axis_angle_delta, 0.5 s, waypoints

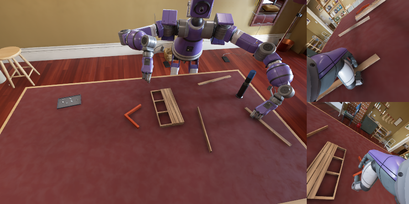R 510 -277 175, -1 0 -100, 100 0 -1, 16, tips 17 25 106, 17 68 108, 7 43 74, -10 40 66. L 578 419 -5, 1 1 -100, -53 85 1, 7, tips 18 -32 106, 19 -63 106, 6 -44 63, -10 -42 56. Base. Camera 1266 -178 789, -68 -6 -73, -11 99 2

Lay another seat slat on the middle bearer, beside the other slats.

right position: 0.0 0.0 0.0; gripper: 1.6; thumb: 0.0 0.0 0.0; index: 0.0 0.0 0.0; middle: 0.0 0.0 0.0; ring: 0.0 0.0 0.0
left position: -1.2 -0.7 2.8; rotation: 0.47 -0.87 0.15 2.5; gripper: 0.0; thumb: 0.0 -1.1 -0.4; index: 0.1 1.0 -0.4; middle: 0.0 -0.1 -0.1; ring: 0.0 0.0 0.0
base: 0.0 0.0 0.0
